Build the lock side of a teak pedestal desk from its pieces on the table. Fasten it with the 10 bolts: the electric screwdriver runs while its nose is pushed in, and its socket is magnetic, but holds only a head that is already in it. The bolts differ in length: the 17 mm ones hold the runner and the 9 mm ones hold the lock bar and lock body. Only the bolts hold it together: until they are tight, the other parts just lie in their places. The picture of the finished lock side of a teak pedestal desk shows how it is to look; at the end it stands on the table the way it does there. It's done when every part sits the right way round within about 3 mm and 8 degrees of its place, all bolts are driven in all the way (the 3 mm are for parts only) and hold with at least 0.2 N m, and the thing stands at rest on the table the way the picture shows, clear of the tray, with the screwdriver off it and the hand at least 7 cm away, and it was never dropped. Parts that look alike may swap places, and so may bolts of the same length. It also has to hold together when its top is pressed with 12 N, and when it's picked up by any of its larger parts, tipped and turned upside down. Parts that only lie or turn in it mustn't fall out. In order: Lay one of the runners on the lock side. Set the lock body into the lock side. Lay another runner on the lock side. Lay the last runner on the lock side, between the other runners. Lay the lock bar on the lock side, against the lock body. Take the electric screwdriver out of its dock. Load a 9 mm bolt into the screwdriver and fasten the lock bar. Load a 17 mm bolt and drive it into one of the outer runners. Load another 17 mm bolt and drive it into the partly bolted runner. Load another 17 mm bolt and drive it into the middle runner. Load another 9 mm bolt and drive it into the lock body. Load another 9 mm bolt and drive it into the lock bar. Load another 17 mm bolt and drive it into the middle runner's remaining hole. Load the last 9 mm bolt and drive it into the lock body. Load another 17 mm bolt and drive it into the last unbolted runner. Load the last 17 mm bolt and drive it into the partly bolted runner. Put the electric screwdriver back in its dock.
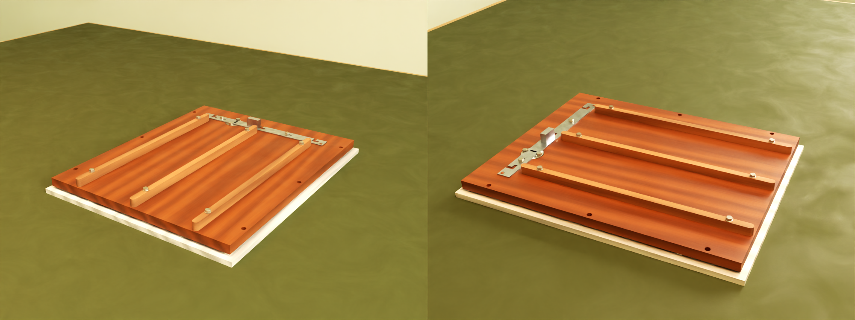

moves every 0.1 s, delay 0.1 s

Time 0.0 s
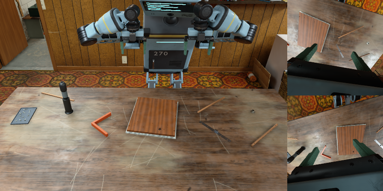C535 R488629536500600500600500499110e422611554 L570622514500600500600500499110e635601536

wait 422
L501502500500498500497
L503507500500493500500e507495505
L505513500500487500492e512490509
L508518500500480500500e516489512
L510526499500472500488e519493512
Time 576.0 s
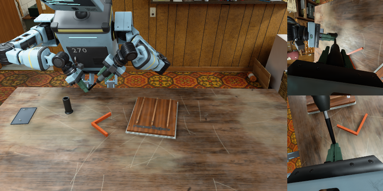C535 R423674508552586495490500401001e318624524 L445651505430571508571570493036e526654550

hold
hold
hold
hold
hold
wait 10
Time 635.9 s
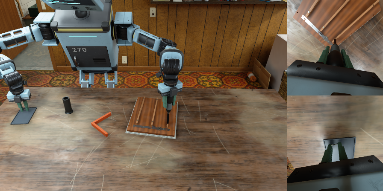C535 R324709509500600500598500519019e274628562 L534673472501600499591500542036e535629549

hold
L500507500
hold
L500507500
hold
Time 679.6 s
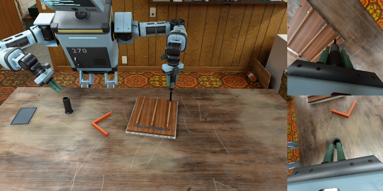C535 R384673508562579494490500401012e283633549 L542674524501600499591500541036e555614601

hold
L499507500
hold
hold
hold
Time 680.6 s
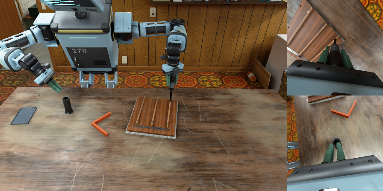C535 R384673508562579494490500401012e283633549 L542674524501600499591500541036e555614601

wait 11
L499505500
L499502500
L499500500
L499499500
L499500500
L499500499
L499500500
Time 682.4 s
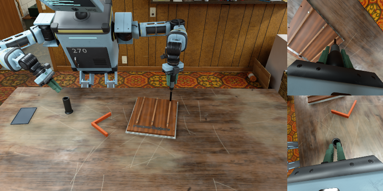C535 R385673508562579494490500401012e283633549 L542673524501600499591500541036e555614601

L500500500
L500499501
L499499501
L498498501
L498497500
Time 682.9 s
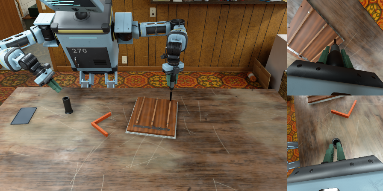C535 R385673508561579494490500401012e283633549 L542673524501600499591500541036e555614601

hold
L500496499
hold
L500495499
hold
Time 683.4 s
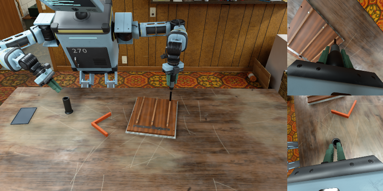C535 R385673508561579494490500401012e283633549 L542672524500600500591500541036e555614601

hold
hold
hold
hold
hold
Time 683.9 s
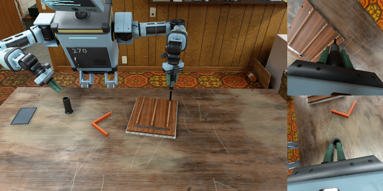C535 R385673508561579494490500401012e283633549 L542672524500600499591500541036e555614601

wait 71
R498500500 L500498500
R493500500500500502500 L500495500
R485501500501500505500 L498491500
R473502501501500509500 L492487500500502500500
R462503501501500512500 L484485499500505500500
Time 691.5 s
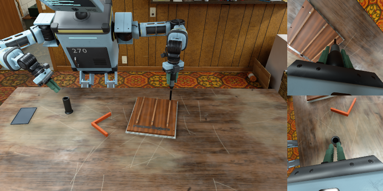C535 R380674508557582494490500401012e281631551 L542669524500600499591500541036e555614600

R452502501502500515500 L473485497500508500500
R447501501502500517500 L462488496500510500500
R445500501502500518500e489486514 L454491494500512500500
R445500501502500518500 L450492493500514500500
R444500501502500518500 L449492494500515500500
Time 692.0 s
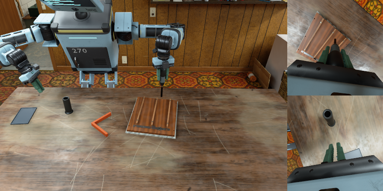C535 R353674508531595497490500401012e275625559 L523663522500600499597500524036e554623589

R446500502502500517500 L449492494500514500500
R452500502502500516500 L448493494500514500500e485520456
R461500501502500513500 L448495494500514500500e483510456
R473501500501500509500 L448495494500514500500e482500457
R484501500500500506500 L448495494500515500500e480493458
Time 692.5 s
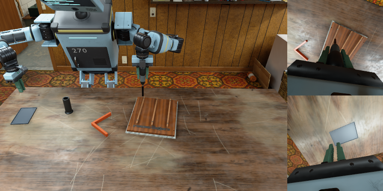C535 R328674509504600500490500401012e272623565 L495660518500600499600500497036e546631566

R493500500500500503500 L448494494500515500500e478487459
L449494494500514501500e476483461
Re500497500 L449494495501514501500e474479463
L449493495500514500500e470477465
Re500498500 L449493495500514500500e467477467
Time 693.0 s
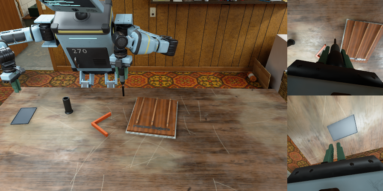C535 R325674509500600500490500401012e271621565 L466657515500600500595499469036e532621544

L449495495500514501500e464482468
L448495495500514501500
L448493495500515500500
L448493494500515500500
L448494494500514501500e453492478
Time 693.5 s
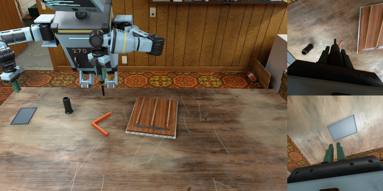C535 R325674509500600500490500401012e271622565 L435654512501600500582499442036e508615527

L447493495500514501500e453482483
L447493496499514500500e452480487
L448493495499514500500
L449495494500514501500
L453497494500513501500
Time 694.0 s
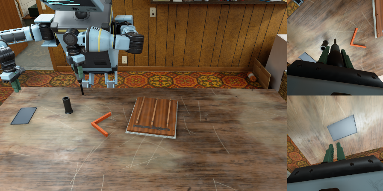C535 R325674509500600500490500401012e271622565 L409651509500600500565500424036e481609520

L457497494499512500500
L465499495500510500500
L476502497500507501500
L488503498500504501500
L496503499
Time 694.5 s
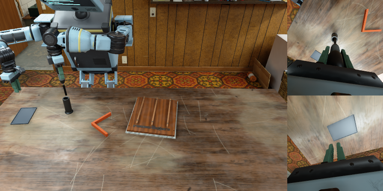C535 R325674509500600500490500401012e271622565 L390651507500600500550500414036e465609520

hold
L500500500
hold
L500499500
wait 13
L500501501
